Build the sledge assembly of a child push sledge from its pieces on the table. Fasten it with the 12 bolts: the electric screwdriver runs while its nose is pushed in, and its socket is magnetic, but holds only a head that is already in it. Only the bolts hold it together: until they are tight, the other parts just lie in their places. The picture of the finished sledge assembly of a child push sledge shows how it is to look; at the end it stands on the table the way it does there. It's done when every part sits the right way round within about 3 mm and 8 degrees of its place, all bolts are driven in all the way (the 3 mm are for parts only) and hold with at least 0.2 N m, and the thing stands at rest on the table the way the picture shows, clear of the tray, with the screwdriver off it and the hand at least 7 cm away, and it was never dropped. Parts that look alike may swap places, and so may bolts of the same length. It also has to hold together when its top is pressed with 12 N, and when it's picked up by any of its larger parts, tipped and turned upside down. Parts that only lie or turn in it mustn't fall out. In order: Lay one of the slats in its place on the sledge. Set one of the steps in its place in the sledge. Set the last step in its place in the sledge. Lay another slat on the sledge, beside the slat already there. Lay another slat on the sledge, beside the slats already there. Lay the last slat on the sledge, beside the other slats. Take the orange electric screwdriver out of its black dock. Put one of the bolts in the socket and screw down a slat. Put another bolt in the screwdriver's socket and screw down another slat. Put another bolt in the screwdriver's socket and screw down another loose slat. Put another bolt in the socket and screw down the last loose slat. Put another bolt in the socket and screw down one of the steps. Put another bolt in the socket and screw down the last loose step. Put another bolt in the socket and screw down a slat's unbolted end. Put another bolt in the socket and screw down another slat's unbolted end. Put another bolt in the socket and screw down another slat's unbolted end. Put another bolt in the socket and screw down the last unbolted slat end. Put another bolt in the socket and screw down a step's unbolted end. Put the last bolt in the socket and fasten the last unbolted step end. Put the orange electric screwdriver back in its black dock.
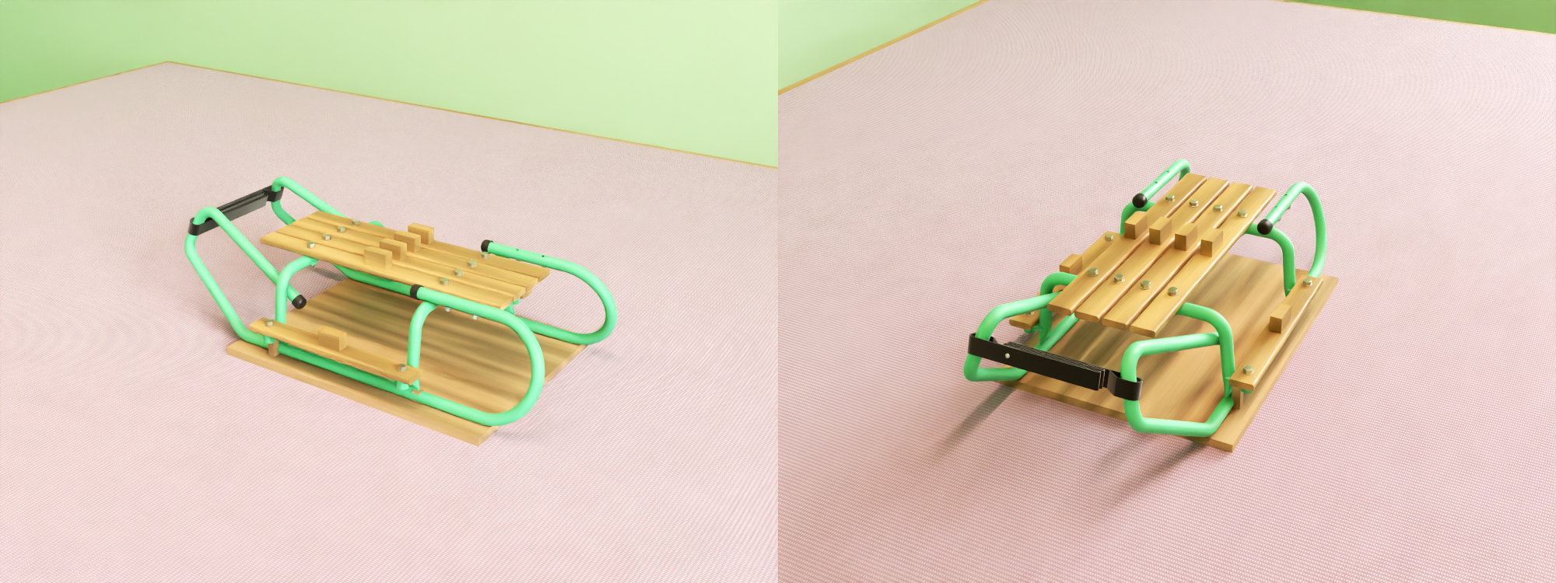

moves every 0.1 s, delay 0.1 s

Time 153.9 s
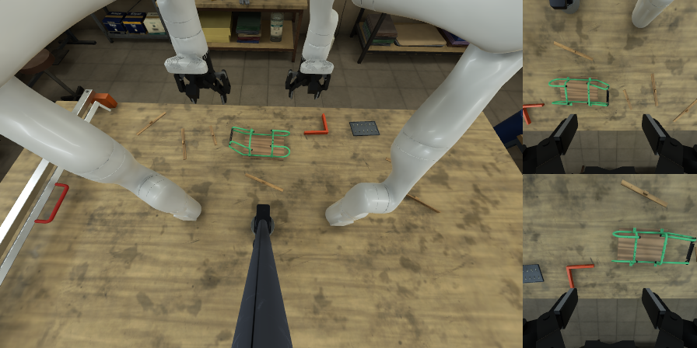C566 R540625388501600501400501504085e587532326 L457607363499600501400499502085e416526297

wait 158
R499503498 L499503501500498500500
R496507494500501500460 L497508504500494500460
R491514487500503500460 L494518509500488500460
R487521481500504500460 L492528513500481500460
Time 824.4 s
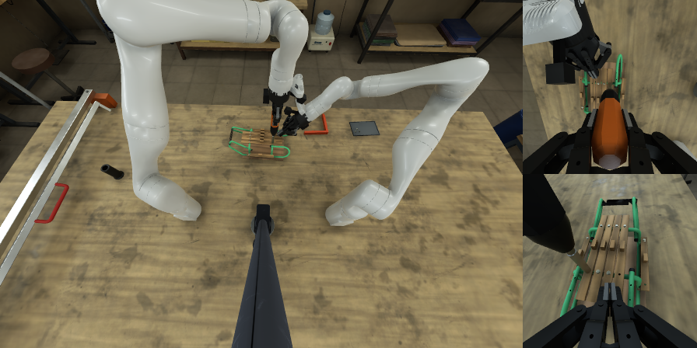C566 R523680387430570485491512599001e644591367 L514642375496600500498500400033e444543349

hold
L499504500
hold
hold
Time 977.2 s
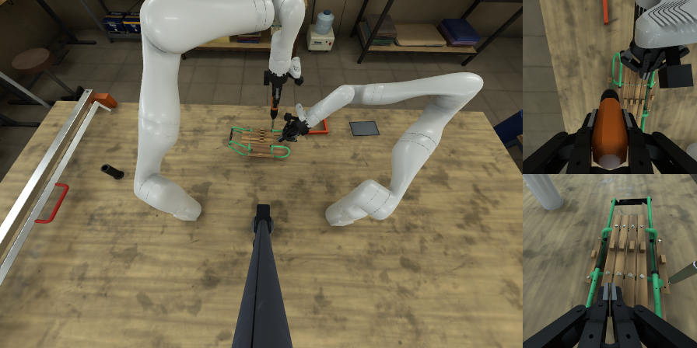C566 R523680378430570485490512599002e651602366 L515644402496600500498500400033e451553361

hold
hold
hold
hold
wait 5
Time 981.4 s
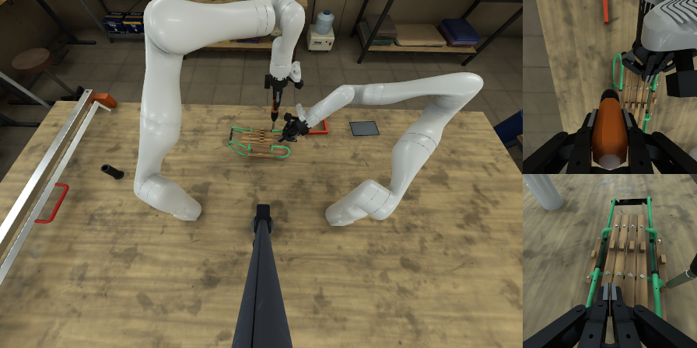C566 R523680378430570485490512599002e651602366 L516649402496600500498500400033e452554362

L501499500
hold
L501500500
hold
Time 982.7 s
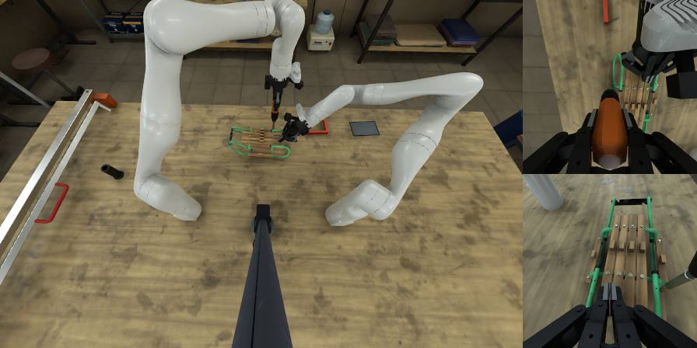C566 R523680378430570485490512599002e651602366 L516649402497600500498500400033e452554362

hold
R501506499
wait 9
L500500500
L500498500
L499498500
L500496501
hold
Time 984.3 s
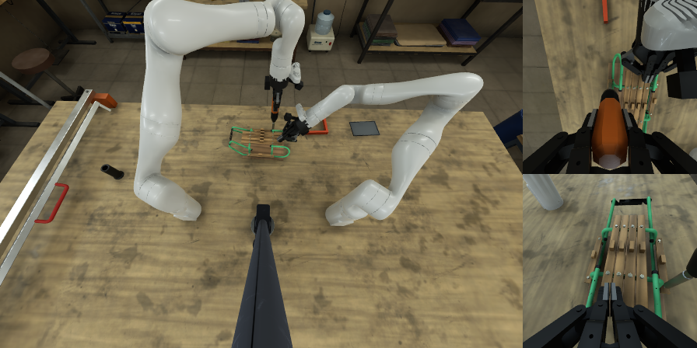C566 R523680378430570485490512599002e651602366 L516649401497600500497500400033e452554362

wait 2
L500499500
L500499500
hold
L500499500
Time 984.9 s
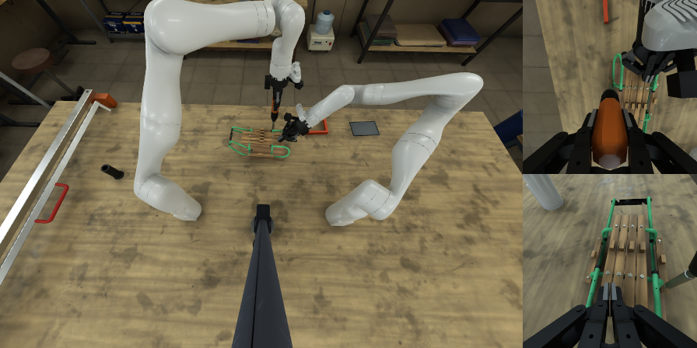C566 R523680378430570485490512599002e651602366 L516649402496600500498500400033e452555362

hold
L500500500
hold
hold
L500500500
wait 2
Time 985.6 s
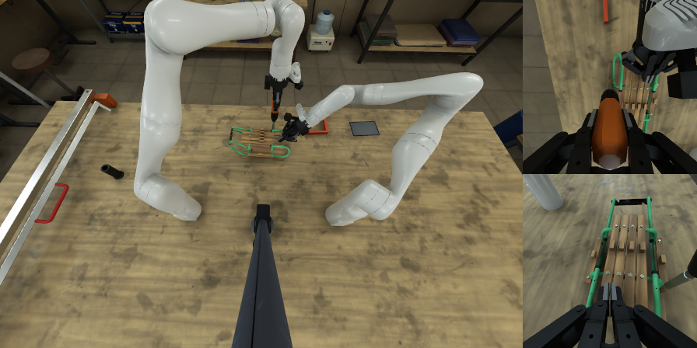C566 R523680378430570485490512599002e651602366 L516650402496600500498500400033e452555362

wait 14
L500499500
L500500500
L500501500
L500502500
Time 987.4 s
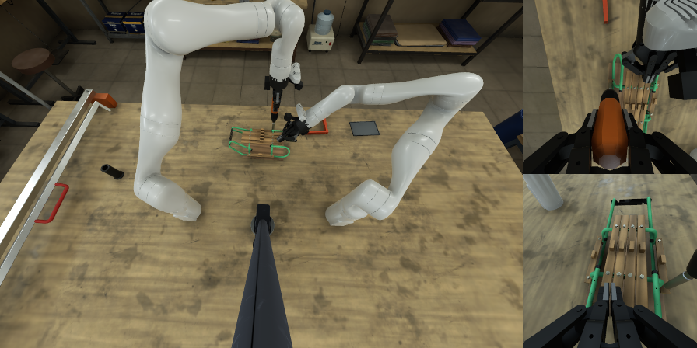C566 R523680378430570485490512599002e651602366 L516650402496600500498500400033e452555362

L500502499
L500503499
L500503499
L500504499
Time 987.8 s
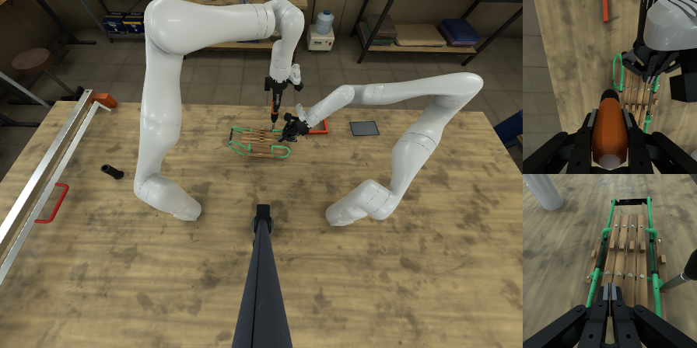C566 R523680378430570485490512599002e651602366 L516651401496600500498500400033e452555362

L500505499
L499505499
hold
hold
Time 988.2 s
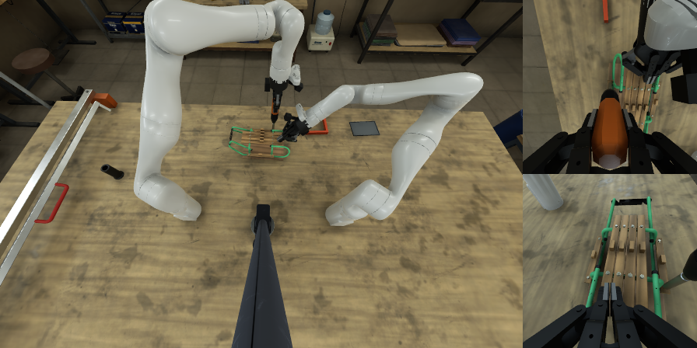C566 R523680378430570485490512599002e651602366 L516651401497600501498500400033e452555362

hold
hold
L500505500
hold
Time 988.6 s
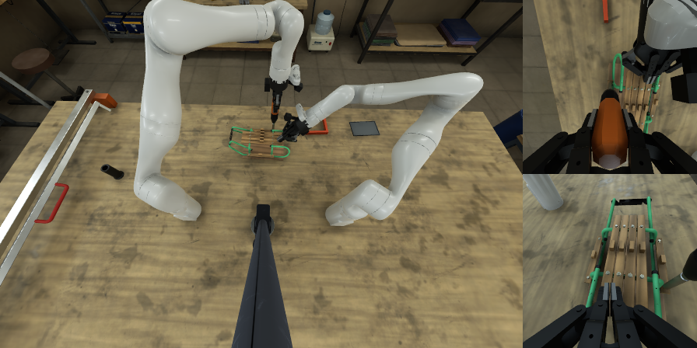C566 R523680378430570485490512599002e651602366 L516651401497600500498500400033e452555362

hold
L500504500
L499505501
hold
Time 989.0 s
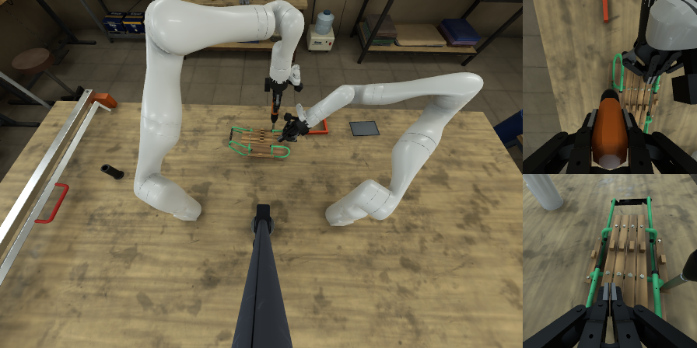C566 R523680378430570485490512599002e651602366 L516652402496600500497500400033e452555362

hold
hold
hold
hold
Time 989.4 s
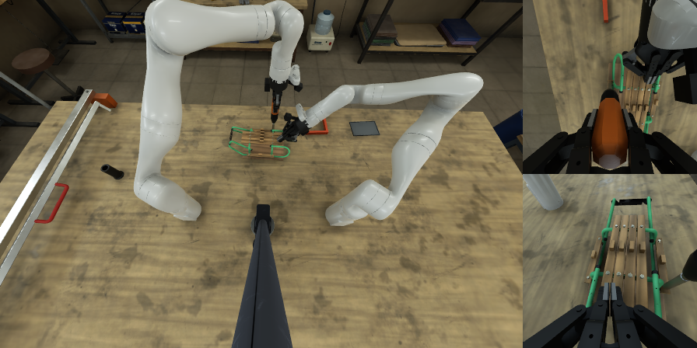C566 R523680378430570485490512599002e651602366 L516652402497600500498500400033e452555363

hold
L499504501
hold
L500505501
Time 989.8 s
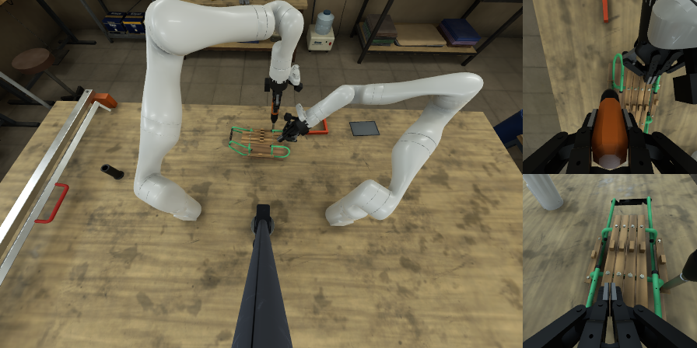C566 R523680378430570485490512599002e651602366 L516652402497600500497499400033e452555363

L500505500
hold
hold
hold
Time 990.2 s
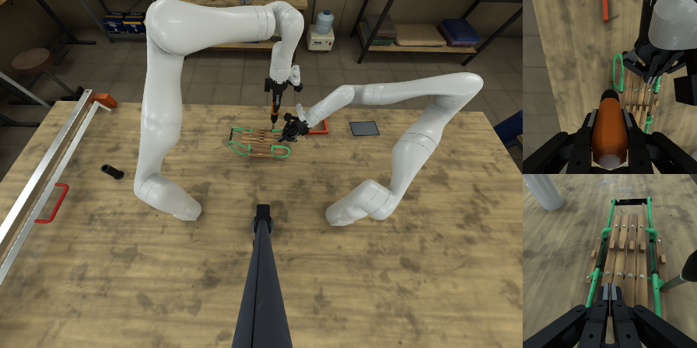C566 R523680378430570485490512599002e651602366 L516652402496600500498500400033e452555363

hold
hold
hold
hold
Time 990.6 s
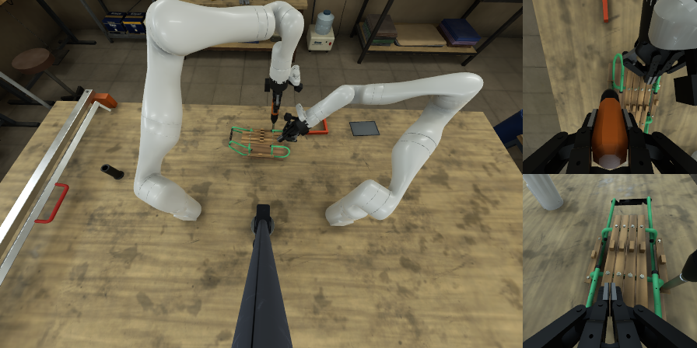C566 R523680378430570485490512599002e651602366 L516652402496600500498500400033e452555363

hold
L499505500
hold
hold
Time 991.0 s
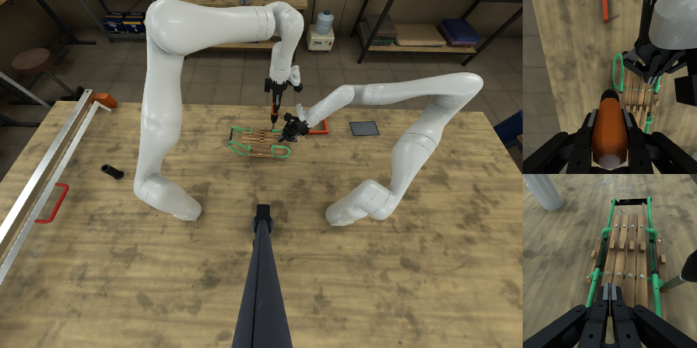C566 R523680378430570485490512599002e651602366 L516652402497600500498500400033e452555363

L500504501
L500505501
hold
hold
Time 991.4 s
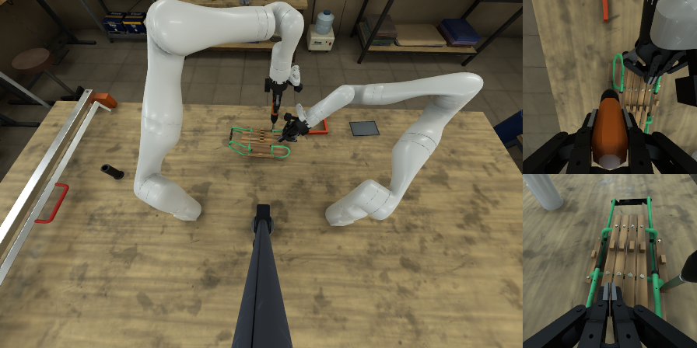C566 R523680378430570485490512599002e651602366 L516653402496600500498499400033e452556363

L499504500
hold
hold
hold
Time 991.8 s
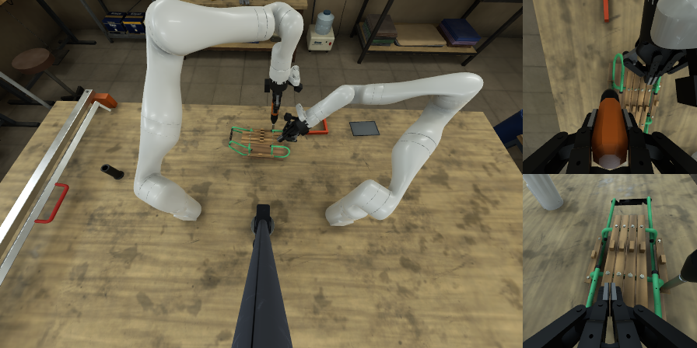C566 R523680378430570485490512599002e651602366 L516653402497600500498500400033e452555363

hold
hold
hold
hold
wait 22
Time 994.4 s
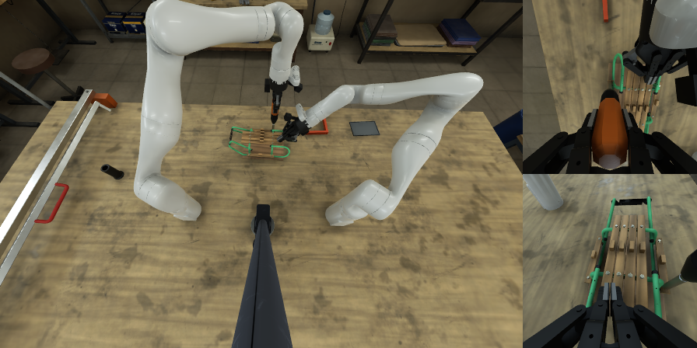C566 R523680378430570485490512599002e651602366 L516653402497600500498500400033e452555363

hold
hold
hold
hold
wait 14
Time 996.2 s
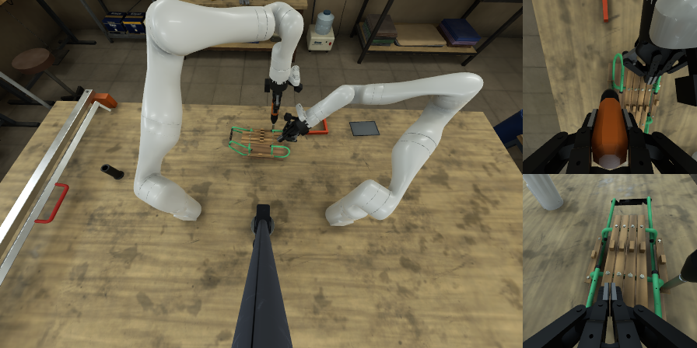C566 R523680378430570485490512599002e651602366 L516653402497600500497500400033e452555363

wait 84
L499503500
L500501500
L500499500
L500498501
L500497501
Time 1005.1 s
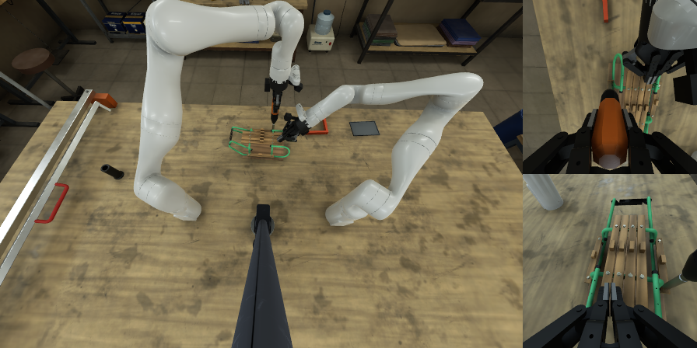C566 R523680378430570485490512599002e651602366 L516652402496600500497500400033e452555363

L500493501
R501503499 L500488501
R502499499e501501500 L500481500
R503493499 L500476500
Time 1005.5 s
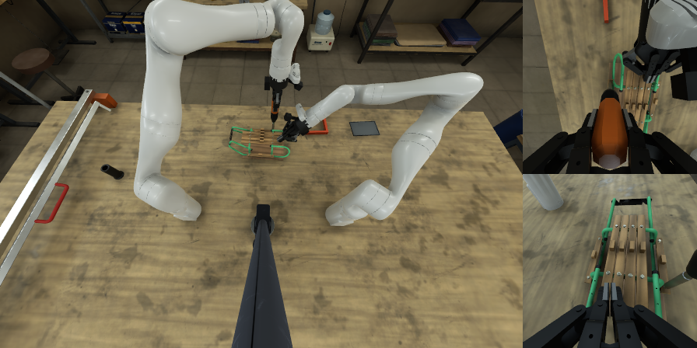C566 R523680378431570484490513599002e651602366 L516647402497600500498500400033e452554362

R506483499500501498500 L500474498
R511474499501501496540 L498470500
R520469499502501494540 L493472503500499500500
R528467498502502493540 L484478508500498500500
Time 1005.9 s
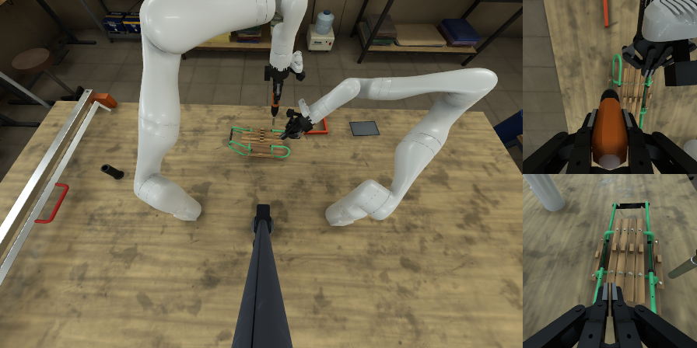C566 R529669377435575487493511599034e652592360 L514636402496600500498500400033e451552359

R534465497502502491537 L473483514500496500500
R538464497502502489500 L465487517500495500500
R540463499503502489500 L457493519500494500500
R540463499503502489500e503467461 L453497517500494500500
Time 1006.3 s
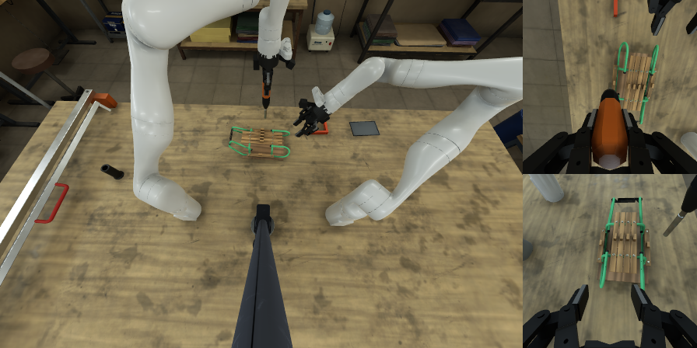C566 R546653376446584493498507600060e655575343 L498632410496600500506500400033e443549359

R540463498502502489500 L451498514500494500500
R539463499502502489500 L450499508500494500500
R538465500503501489500 L448499503500493500500
R535468500503501490500 L446499498500493500500
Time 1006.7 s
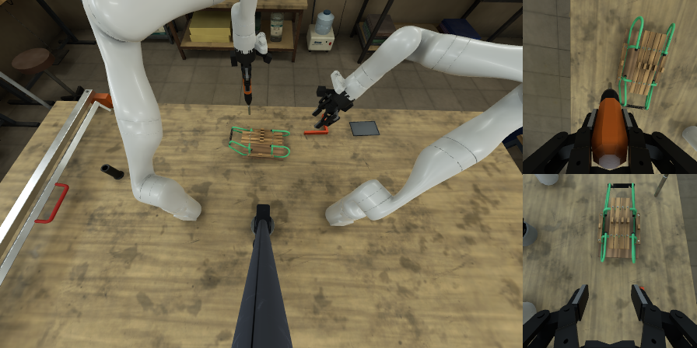C566 R562638375460591498502503600060e654562327 L477632413497600500515500401033e429544355

R528474499502501491500 L446499495500493500500
R519480499501501493500 L447499495500493501500
R510488499 L447498497499493501500
R505495500500500498500 L447498497499493500500
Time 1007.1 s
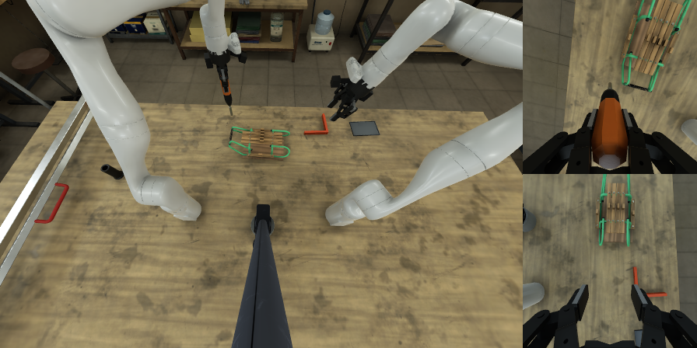C566 R569631375466594500503501600060e652556319 L455632411497600499525500403033e418538347

L446497498500493500500
L447497498500493500500
L448497497500493501500
R500500500 L447497496499493501500
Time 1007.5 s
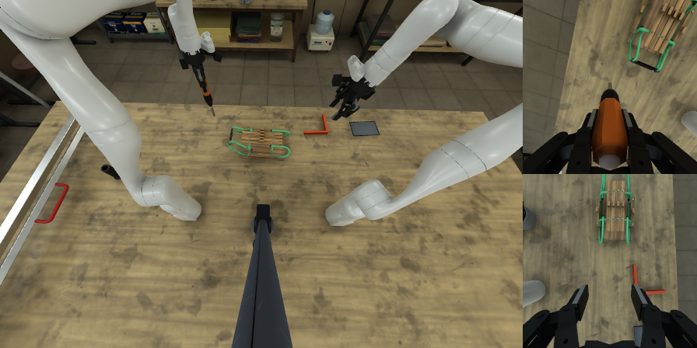C566 R569631375467594501503501600060e651556319 L435632410497600499534500406033e410535340

L448497492499493501500
L448497487500493500500
L450497480501494500500
L451498477500494501500
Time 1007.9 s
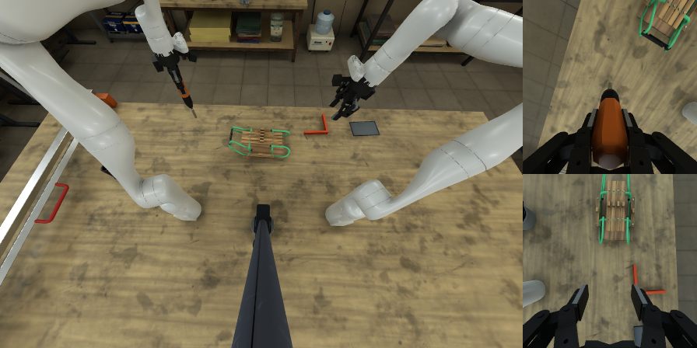C566 R569631375467594500503501600060e651556319 L411631404497600498544500410033e405532331

L452500475500494501500
L453501475500494500500
L454500474499494500500
L455497474499494500500
